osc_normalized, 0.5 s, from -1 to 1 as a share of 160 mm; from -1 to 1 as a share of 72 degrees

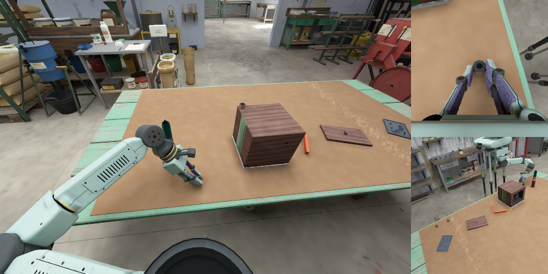R 573 -7 31, -11 -53 -84, -98 21 0, 25. Base. Head -6 43. Camera 238 -9 555, 73 -8 -68, -11 -99 0

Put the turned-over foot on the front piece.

[-0.002, 0.000, -0.006, -0.006, 0.001, -0.001, 0.40, 0.000, 0.000, 0.000, 0.000, 0.000]
